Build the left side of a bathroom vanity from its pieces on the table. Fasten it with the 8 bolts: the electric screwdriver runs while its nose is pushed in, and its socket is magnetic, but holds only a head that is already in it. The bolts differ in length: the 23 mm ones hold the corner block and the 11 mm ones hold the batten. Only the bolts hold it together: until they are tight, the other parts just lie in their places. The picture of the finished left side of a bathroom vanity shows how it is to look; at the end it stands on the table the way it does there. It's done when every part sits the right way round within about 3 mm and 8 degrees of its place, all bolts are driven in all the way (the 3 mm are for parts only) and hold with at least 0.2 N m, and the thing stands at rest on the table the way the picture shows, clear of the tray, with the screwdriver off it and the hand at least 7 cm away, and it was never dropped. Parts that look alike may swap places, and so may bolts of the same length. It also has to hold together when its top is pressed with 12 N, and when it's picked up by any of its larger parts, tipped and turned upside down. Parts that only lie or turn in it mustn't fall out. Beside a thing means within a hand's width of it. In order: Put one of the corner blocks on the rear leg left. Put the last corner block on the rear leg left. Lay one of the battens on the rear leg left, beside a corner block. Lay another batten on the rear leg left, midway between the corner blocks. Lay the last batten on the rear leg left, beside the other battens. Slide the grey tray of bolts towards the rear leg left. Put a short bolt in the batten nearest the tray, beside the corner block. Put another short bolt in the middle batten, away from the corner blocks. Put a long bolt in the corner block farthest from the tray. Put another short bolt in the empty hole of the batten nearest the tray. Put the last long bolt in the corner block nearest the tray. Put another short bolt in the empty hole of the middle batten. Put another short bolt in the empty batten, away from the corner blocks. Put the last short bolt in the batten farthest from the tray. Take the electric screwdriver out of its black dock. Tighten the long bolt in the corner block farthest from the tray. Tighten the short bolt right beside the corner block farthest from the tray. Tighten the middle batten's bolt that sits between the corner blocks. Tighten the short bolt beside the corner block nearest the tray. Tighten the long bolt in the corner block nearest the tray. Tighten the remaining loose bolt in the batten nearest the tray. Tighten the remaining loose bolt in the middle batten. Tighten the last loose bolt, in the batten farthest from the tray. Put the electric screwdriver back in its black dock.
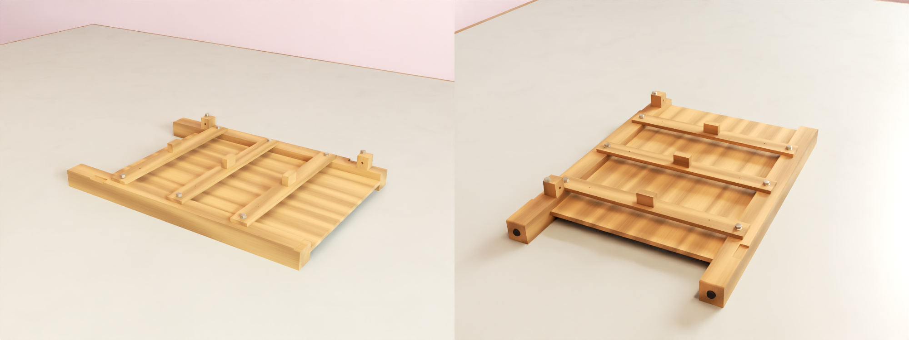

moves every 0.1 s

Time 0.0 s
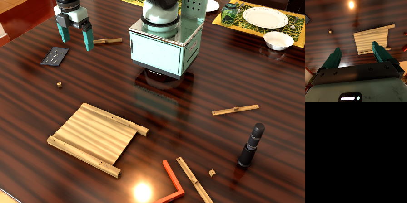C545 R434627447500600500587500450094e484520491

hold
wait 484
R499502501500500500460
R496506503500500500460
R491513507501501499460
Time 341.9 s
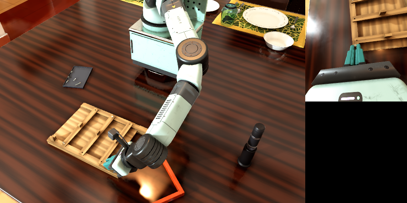C545 R460693370439575527542501591006e529625424

hold
hold
hold
hold
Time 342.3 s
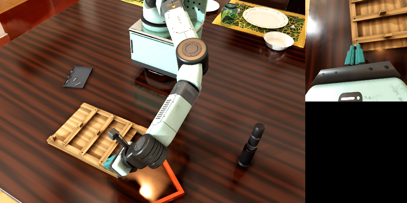C545 R460693370439575527542501591006e529625424

hold
hold
hold
hold
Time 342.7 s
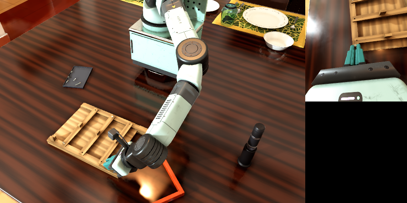C545 R460693370439575527542501591006e529625424

hold
hold
hold
hold
hold
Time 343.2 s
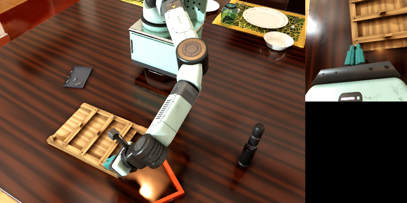C545 R460693370439575527542501591006e529625424

hold
hold
hold
hold
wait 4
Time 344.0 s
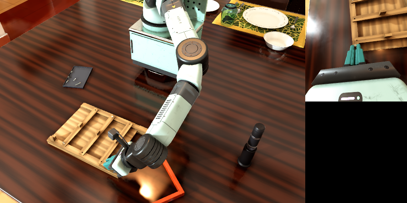C545 R460693370439575527542501591006e529625424

hold
hold
hold
hold
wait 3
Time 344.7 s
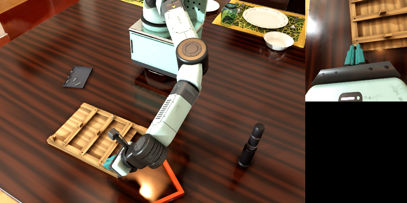C545 R460693370439575527542501591006e529625424

hold
hold
hold
hold
hold
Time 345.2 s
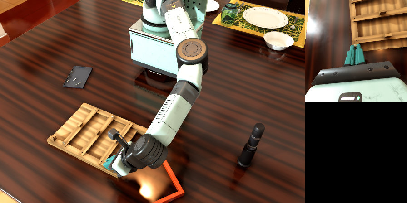C545 R460693370439575527542501591006e529625424

hold
hold
R500500500500500500514
R500500500500500500507
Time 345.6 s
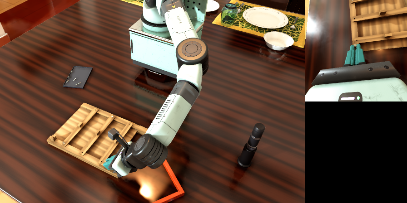C545 R460693370439575527542501591010e529625424

hold
hold
hold
R500496500
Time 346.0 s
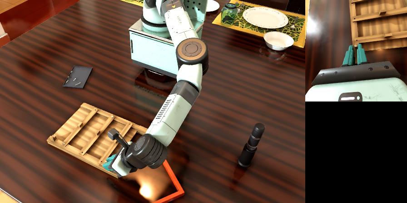C545 R460693370439575528542501591013e529625424

R500491500
R500482499
R500473499
R500464499
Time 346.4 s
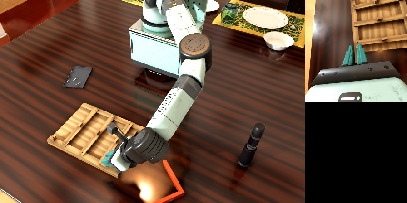C545 R460686370439575527542501591013e531621424

R500458500
R500454501
R500454501
R499453500
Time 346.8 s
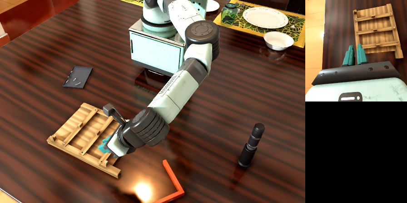C545 R460668370439575527542501591013e535610424

R499454500
R500454500
R500454500
R500459500
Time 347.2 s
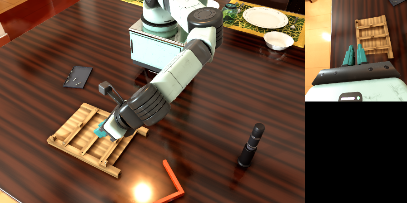C545 R460646370439575527542501591013e536599425

R499463501
R499472500
R500482500
R500491500
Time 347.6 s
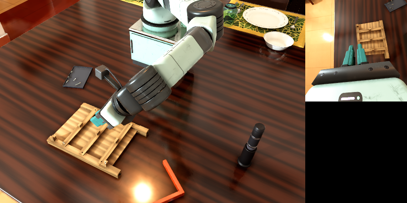C545 R460636370439575527542501591013e535593425

hold
hold
R500500500
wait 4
R498502498498500498500
R495505497495500497500
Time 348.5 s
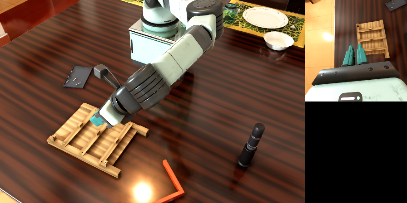C545 R460635370440575527542501591013e535592425

R491507495493500495500
R489509493490500493500e492486500
R486510491487500491500
R484511488483501490500
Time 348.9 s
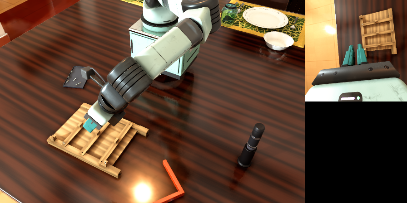C545 R455639367448584516543510590013e532587425

R482510486480503490500e486479502
R481508486477505490500
R478505485475507490500e482472504
R477502485473509491500
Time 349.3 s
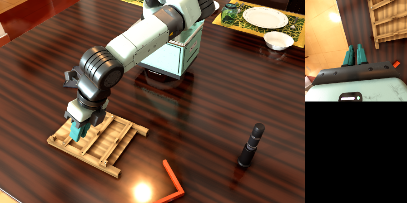C545 R447643361461591491552530580013e525578426

R474498487471511492500e479469508
R472494490470514493500
R469489495469518494500e477465513
R468486501470521496500e476464516
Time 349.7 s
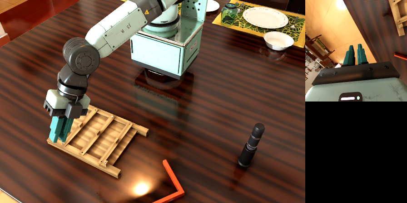C545 R435641356465584459570553549013e516566430

R468483508472523497500
R470484516475525498500e476465521
R475486523481525498500e476467523
R482489527487524498500e479471522
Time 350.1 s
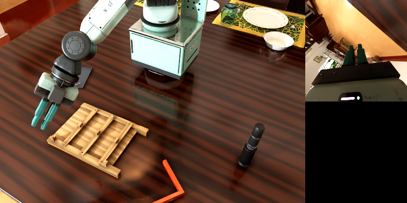C545 R422633364448567447581559497013e506551438

R491494530493522497500e483475521
R499499532497520495500e485477521
R507503533501518493500e486479521
R516507536505517490500e487480522
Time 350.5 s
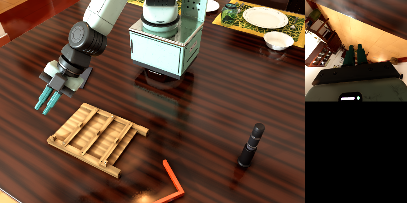C545 R422633376440569459580554474013e500542447

R524508536507515488500
R532509535508512486500e489483522
R538509533510509484500e492484521
R543508530510506483500
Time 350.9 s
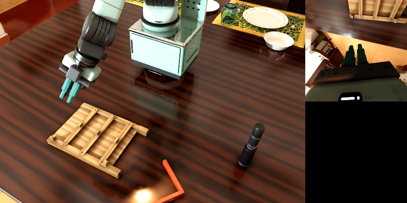C545 R434637391450584478584541464013e496534456

R547505528510504482500e494487520
R548502526509502482500
R548500523508500482500e498490517
R545498519507499483500
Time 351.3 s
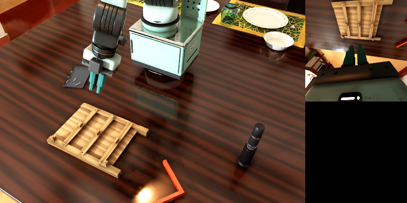C545 R457638403475596492592521467013e494529464

R544496517506498484500
R538495514505498486500
R533495511504498488500
R526495508503498490500
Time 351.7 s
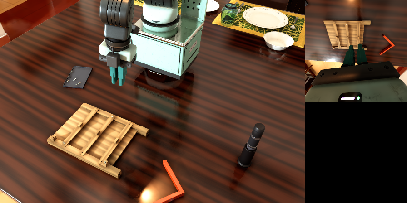C545 R471636408492600498595507470013e494526470

R519496506502498492500
R511497504501499495500
R504499502
R501500500
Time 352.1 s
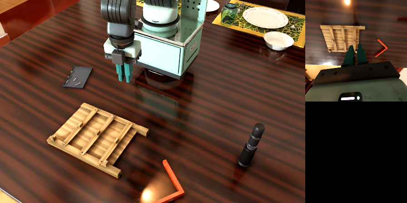C545 R477635410500600500596500472013e493525472

hold
hold
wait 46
R499501502
R495503506
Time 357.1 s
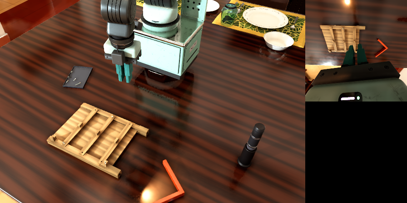C545 R476635411500600500596500472013e493525472

R489507514501500500500
R482512522503499499500
R476517530505498499500
R470520536508497498500e487505495
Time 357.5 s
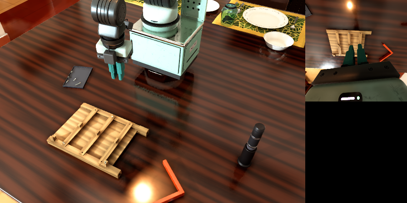C545 R470640419501600504596500473013e490525472

R467521539511496497500
R467521541513496497500
R467522541514496497500
R468522541514495497500
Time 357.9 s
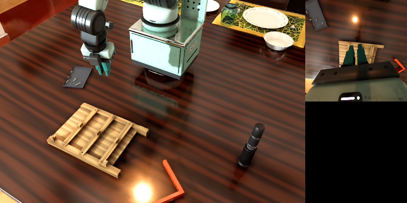C545 R454650438505597523598500479013e482529468

R467522541514495498500
R466522541514495498500
R466523541514496499500
R466522540514496499500
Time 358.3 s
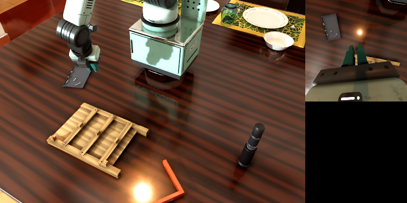C545 R440659455506590543599500486013e472538462

R467522539514495499500
R467522540514495499500
R467522540514495499500
R467522539514495500500
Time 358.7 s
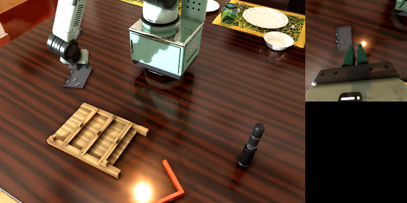C545 R426669472504580560600500493013e461549455

R468523538514495500500
R467524540514495500500
R468524538513495500500
R468526538513495501500
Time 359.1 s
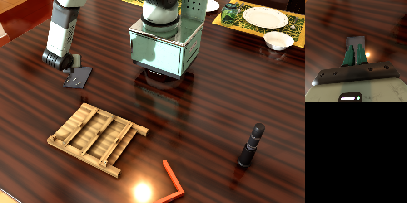C545 R412679489500566575600500500013e451566450

R470527535512496501500
R473527531509497501500
R477527526506498501500
R485523517
